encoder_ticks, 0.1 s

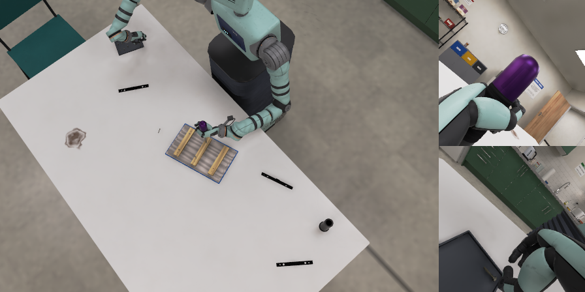R joints 69 74 -93 72 -103 116 -21, 383 -460 32, -8 2 -100, -97 21 8, 2, tips 14 29 91, 15 50 92, 5 37 62. L joints 8 21 4 110 112 -38 26, 500 187 201, 24 -96 13, -96 -26 -13, 0, tips 31 -52 87, 16 -28 62, 5 -27 61. Torso joints 220. Base. Camera 833 875 1909, -19 -29 -94, -76 65 -5
2837,2891,995,2868,882,3365,1813,2,14,29,91,15,50,92,5,37,62,2136,2285,2095,3296,3324,1615,2340,0,31,-52,87,16,-28,62,5,-27,61,220,0,0,2048

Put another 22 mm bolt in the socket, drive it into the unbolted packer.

2837,2887,992,2873,872,3354,1808,2,14,29,91,15,50,92,5,37,62,2136,2289,2093,3298,3320,1617,2344,0,28,-63,80,18,-38,41,5,-37,46,220,0,0,2048
